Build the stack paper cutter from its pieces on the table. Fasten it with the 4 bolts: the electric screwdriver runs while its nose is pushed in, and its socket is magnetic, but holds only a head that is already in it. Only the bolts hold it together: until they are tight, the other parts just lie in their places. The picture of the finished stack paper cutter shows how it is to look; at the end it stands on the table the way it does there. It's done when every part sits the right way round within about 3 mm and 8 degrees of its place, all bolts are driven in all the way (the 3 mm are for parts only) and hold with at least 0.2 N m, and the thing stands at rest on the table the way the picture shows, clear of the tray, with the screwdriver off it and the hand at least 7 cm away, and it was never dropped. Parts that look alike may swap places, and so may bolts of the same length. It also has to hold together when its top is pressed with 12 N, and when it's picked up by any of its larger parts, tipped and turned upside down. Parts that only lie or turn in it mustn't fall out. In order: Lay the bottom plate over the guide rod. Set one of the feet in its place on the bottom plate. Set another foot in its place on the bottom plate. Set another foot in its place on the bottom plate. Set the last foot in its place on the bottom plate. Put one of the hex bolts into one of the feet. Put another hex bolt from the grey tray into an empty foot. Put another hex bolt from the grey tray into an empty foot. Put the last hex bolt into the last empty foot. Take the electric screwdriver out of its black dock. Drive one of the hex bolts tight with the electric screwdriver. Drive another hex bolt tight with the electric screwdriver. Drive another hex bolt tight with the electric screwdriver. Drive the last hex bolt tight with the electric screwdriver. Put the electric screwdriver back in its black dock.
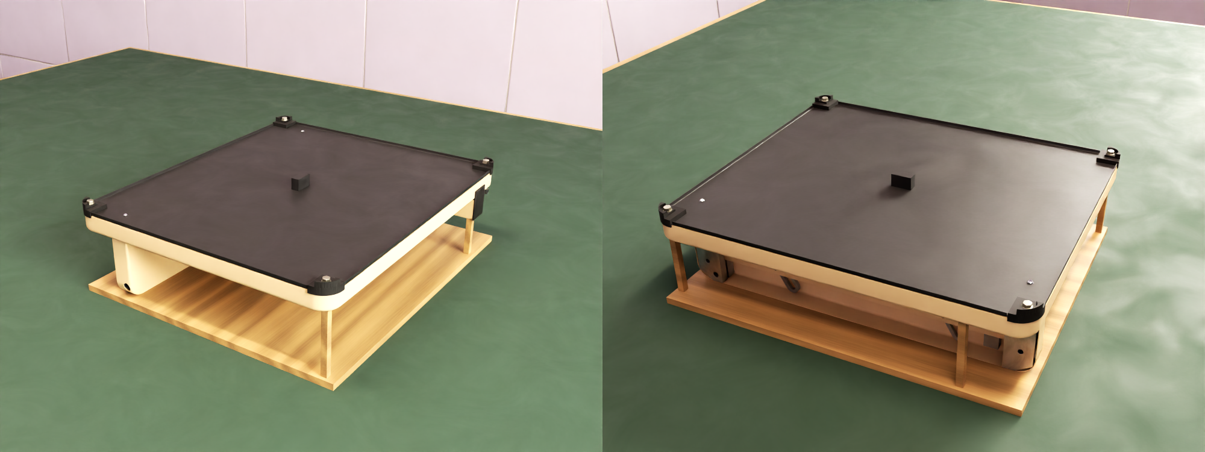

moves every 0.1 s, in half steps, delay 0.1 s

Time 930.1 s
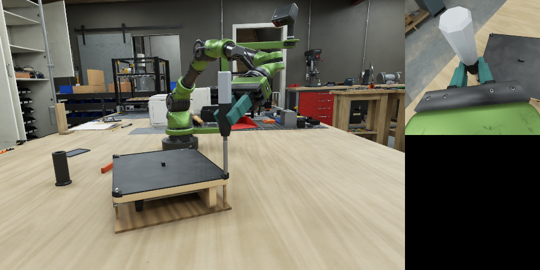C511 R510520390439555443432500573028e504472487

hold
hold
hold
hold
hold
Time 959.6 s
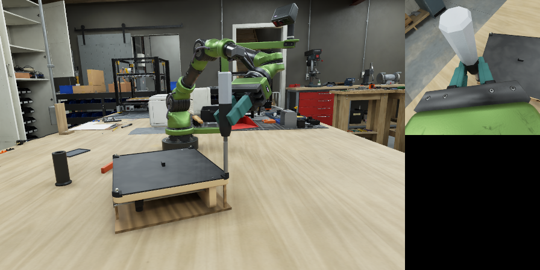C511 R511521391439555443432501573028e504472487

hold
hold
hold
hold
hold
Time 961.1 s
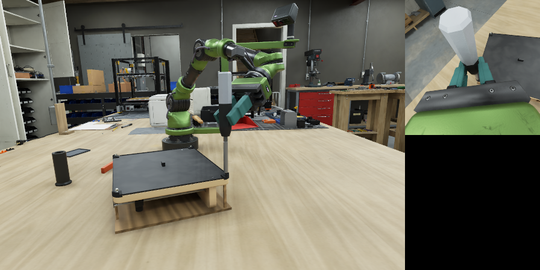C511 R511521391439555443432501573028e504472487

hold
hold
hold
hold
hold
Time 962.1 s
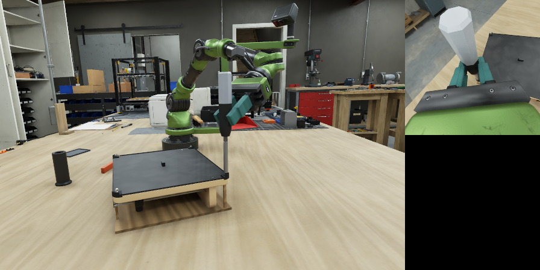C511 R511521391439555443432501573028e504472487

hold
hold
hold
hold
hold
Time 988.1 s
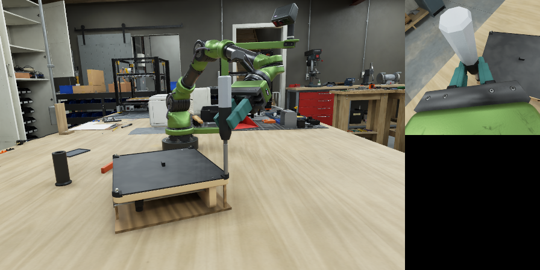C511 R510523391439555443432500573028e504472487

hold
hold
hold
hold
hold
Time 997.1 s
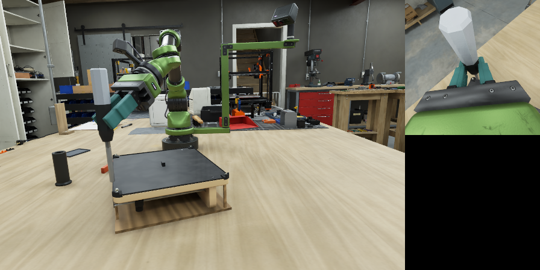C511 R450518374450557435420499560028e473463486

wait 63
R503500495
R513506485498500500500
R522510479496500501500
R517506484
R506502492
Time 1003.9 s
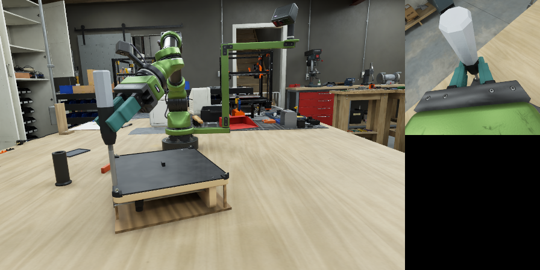C511 R453519371450556434420500560028e475466483

hold
hold
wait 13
R500502500
R500506500
hold
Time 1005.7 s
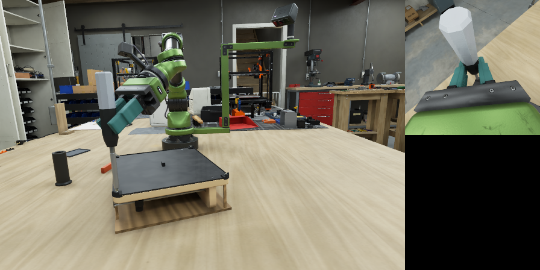C511 R453520370450556434420500560028e475466483

hold
hold
hold
hold
hold
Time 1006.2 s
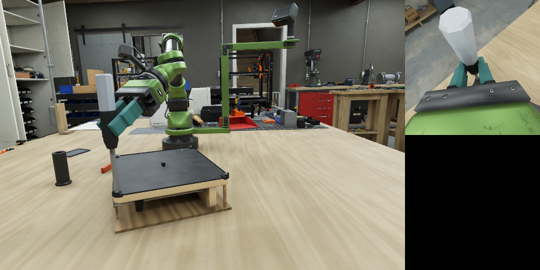C511 R453520370450556434420500560028e475466482

hold
hold
hold
hold
hold
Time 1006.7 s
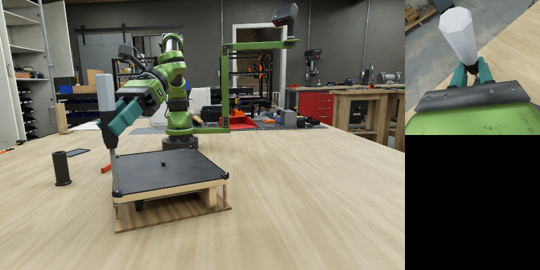C511 R453520370450556434420500560028e475466482

hold
hold
hold
hold
hold
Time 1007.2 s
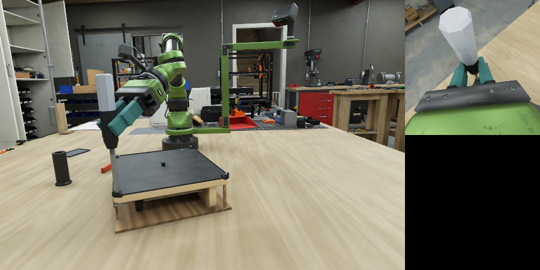C511 R453520370450556434420500560028e475466482

hold
hold
hold
hold
hold
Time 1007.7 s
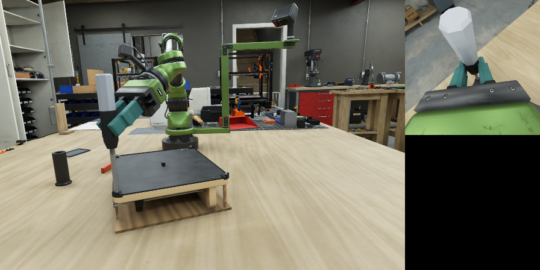C511 R453520370450556434420500560028e475466482

hold
hold
hold
hold
hold
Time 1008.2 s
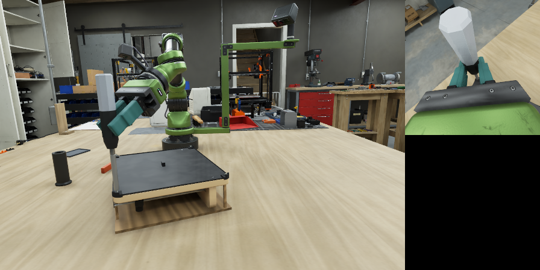C511 R453520370450556434420500560028e475466482

hold
hold
hold
hold
hold
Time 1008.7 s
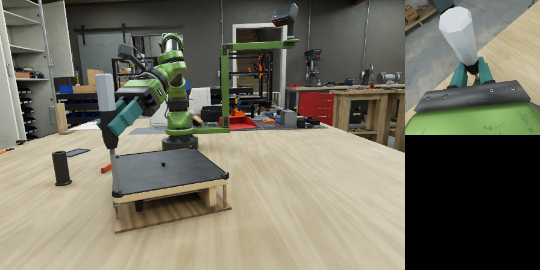C511 R453520370450556434420500560028e475466482

hold
hold
hold
hold
hold
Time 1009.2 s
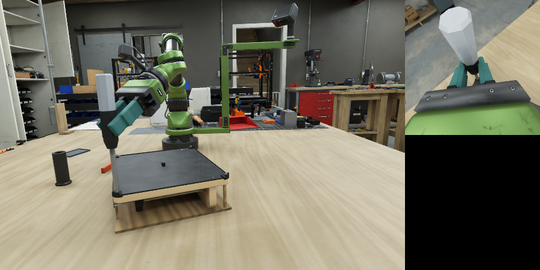C511 R453520370450556434420500560028e475466482

hold
hold
hold
hold
hold
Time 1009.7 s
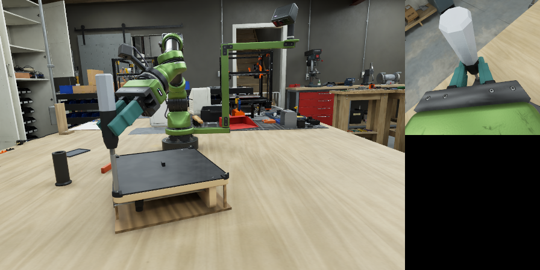C511 R453520370450556434420500560028e475466482

hold
hold
hold
hold
hold
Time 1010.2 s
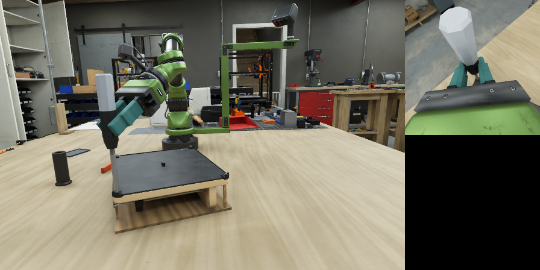C511 R453520370450556434420500560028e475466482

hold
hold
hold
hold
hold
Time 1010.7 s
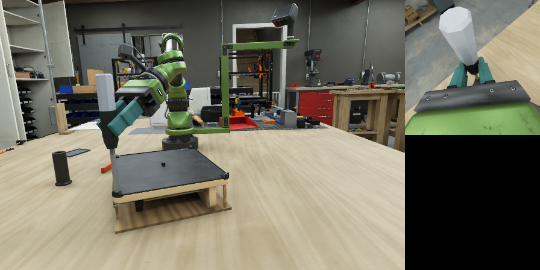C511 R453520370450556434420500560028e475466482

hold
hold
hold
hold
hold
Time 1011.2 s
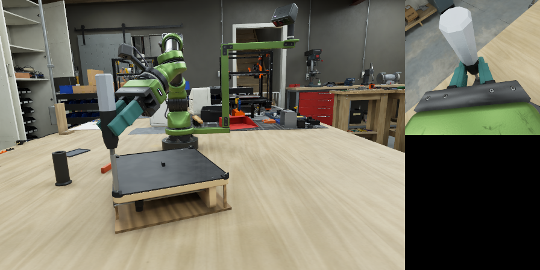C511 R453520370450556434420500560028e475466482

hold
hold
hold
hold
hold
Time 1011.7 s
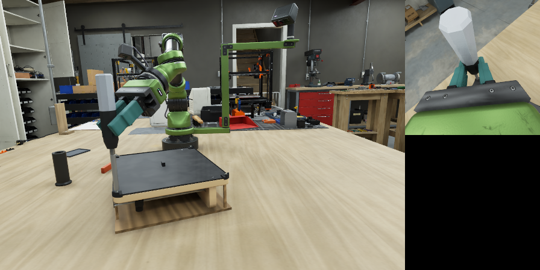C511 R453520370450556434420500560028e475466482

hold
hold
hold
hold
hold
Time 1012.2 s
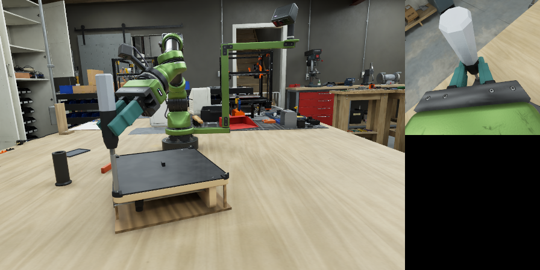C511 R453520370450556434420500560028e475466482

R500500502
R502502502
R502502500
R502502500500500498500
hold
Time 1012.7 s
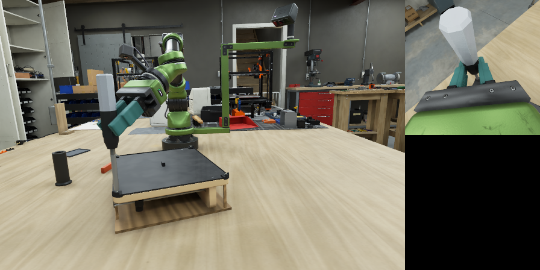C511 R453520370450556434420499560028e475466483

hold
hold
hold
hold
hold
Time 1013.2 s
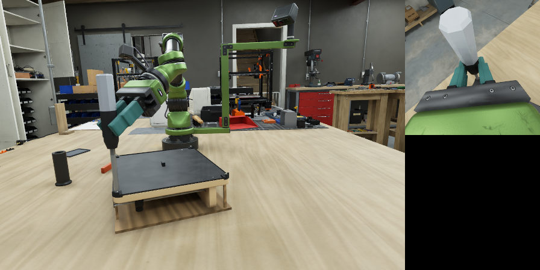C511 R453520370450556434420500560028e475466483

hold
hold
hold
hold
hold
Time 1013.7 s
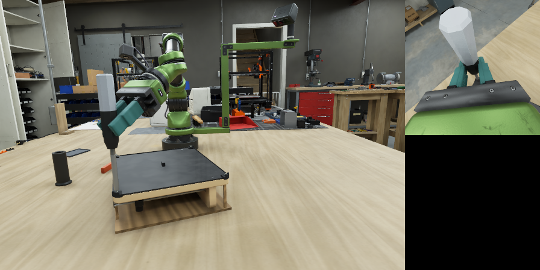C511 R453520370450556434420500560028e475466483

hold
hold
hold
hold
hold
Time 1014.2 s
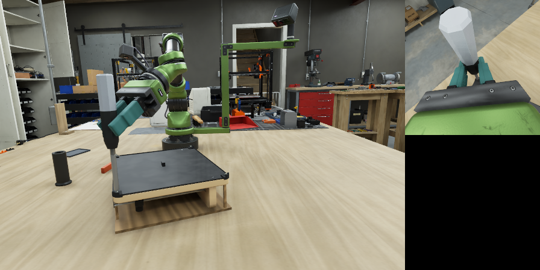C511 R453520370450556434420500560028e475466483

hold
hold
hold
hold
hold
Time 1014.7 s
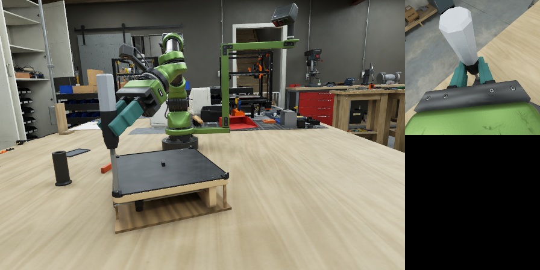C511 R453520370450556434420500560028e475466483

hold
hold
hold
hold
hold
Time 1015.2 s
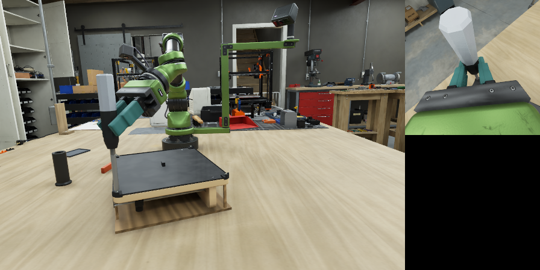C511 R453520370450556434420500560028e475466483

hold
hold
hold
hold
hold
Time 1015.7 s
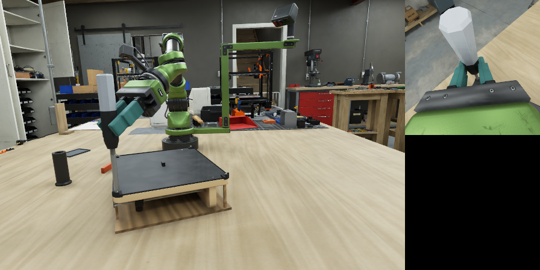C511 R453520370450556434420500560028e475466483

hold
hold
hold
hold
hold
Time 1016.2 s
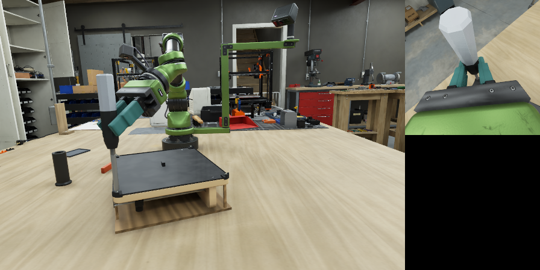C511 R453520370450556434420500560028e475466483

hold
hold
hold
hold
hold
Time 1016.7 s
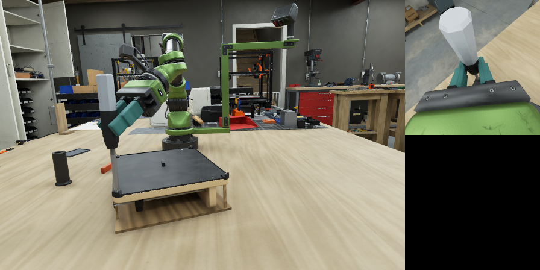C511 R453520370450556434420500560028e475466483

hold
hold
hold
hold
hold
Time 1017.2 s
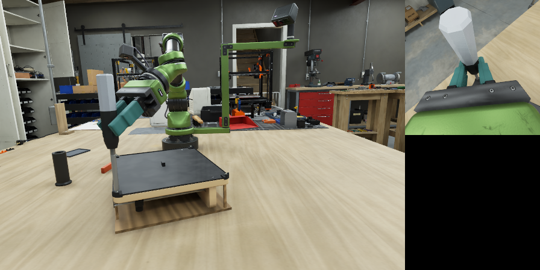C511 R453520370450556434420500560028e475466483

hold
hold
hold
hold
hold
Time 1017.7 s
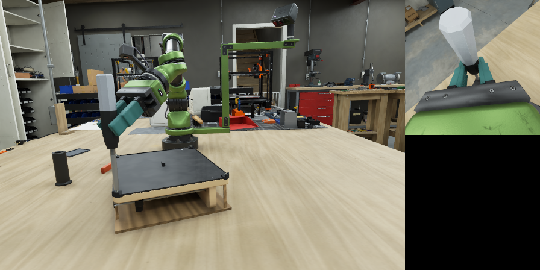C511 R453520370450556434420500560028e475466483

hold
hold
hold
hold
hold
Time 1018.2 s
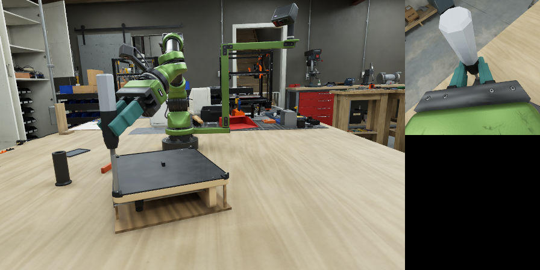C511 R453520370450556434420500560028e475466483

hold
hold
hold
hold
hold
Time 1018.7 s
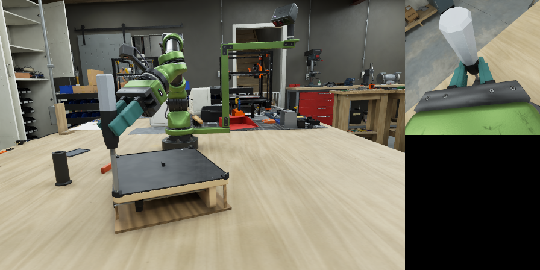C511 R453520370450556434420500560028e475466483

hold
hold
hold
hold
hold
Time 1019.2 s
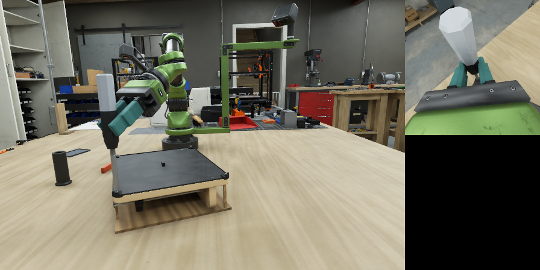C511 R453520370450556434420500560028e475466483

hold
hold
R500504500
R498504502
R499504504
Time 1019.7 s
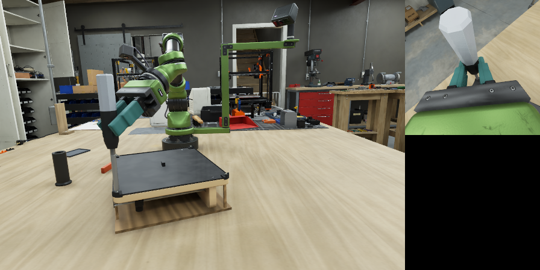C511 R453521370450556434420500560028e475466483

hold
hold
hold
hold
hold
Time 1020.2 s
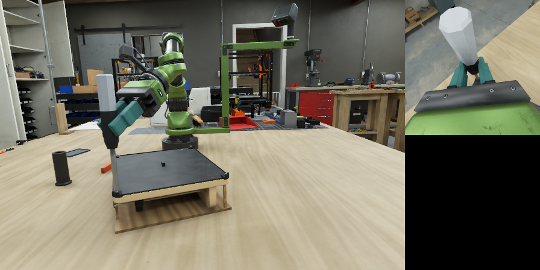C511 R453520371450555433420500560028e475466483

hold
hold
hold
hold
hold
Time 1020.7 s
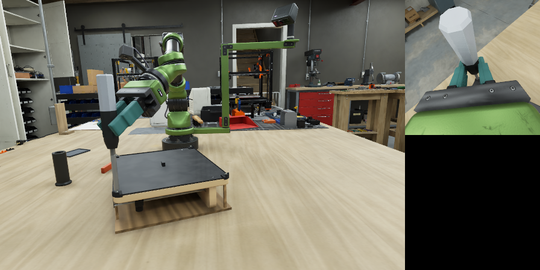C511 R453520371450555433420500560028e475466483

hold
hold
hold
hold
hold
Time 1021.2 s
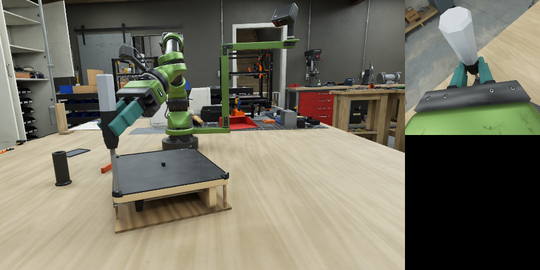C511 R453520371450555433420500560028e475466483

hold
hold
hold
hold
hold
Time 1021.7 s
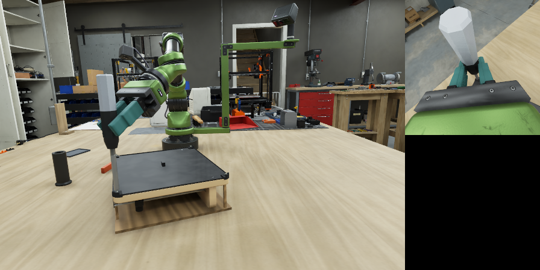C511 R453520371450555433420500560028e475466483

hold
hold
hold
hold
hold
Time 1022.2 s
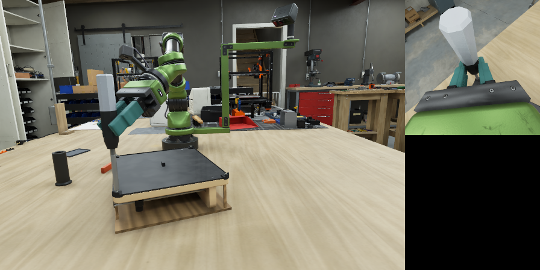C511 R453520371450555433420500560028e475466483

hold
hold
hold
hold
hold
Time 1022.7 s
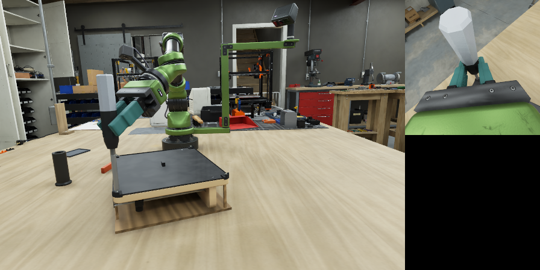C511 R453520371450555433420500560028e475466483

hold
hold
hold
hold
hold
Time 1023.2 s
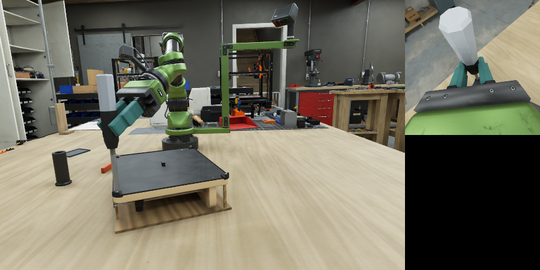C511 R453520371450555433420500560028e475466483

hold
hold
hold
hold
hold
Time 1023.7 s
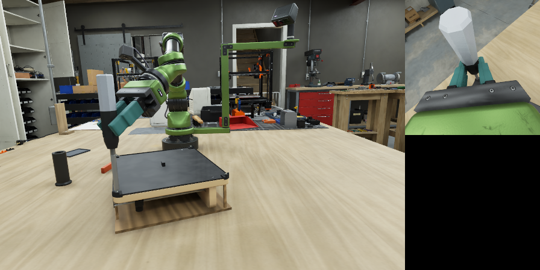C511 R453520371450555433420500560028e475466483

hold
hold
hold
hold
hold
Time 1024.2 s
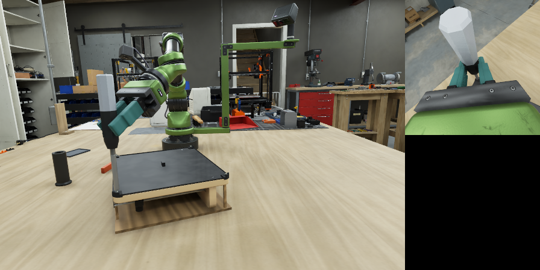C511 R453520371450555433420500560028e475466483

hold
hold
hold
hold
hold
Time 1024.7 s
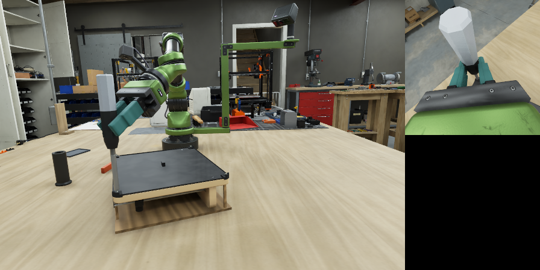C511 R453520371450555433420500560028e475466483

hold
hold
hold
hold
hold
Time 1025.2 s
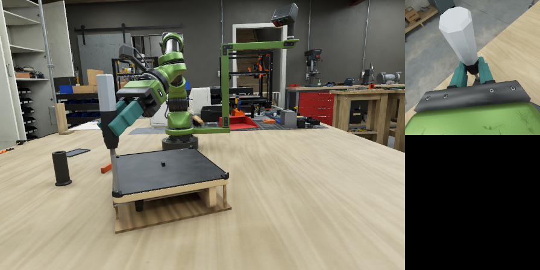C511 R453520371450555433420500560028e475466483

hold
hold
hold
hold
hold
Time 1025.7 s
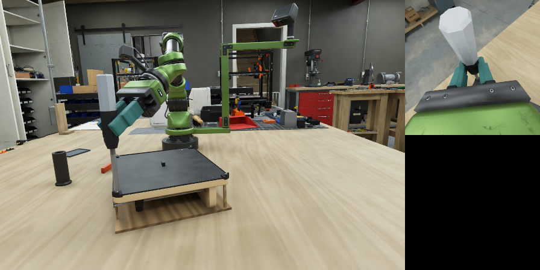C511 R453520371450555433420500560028e475466483

hold
hold
hold
hold
hold
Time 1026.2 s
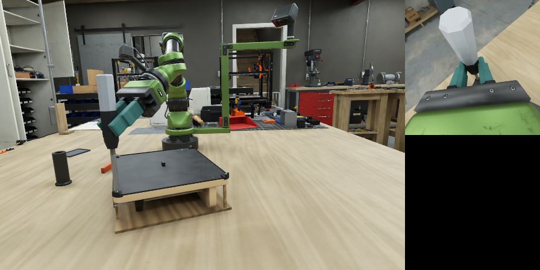C511 R453520371450555433420500560028e475466483

hold
hold
hold
hold
hold
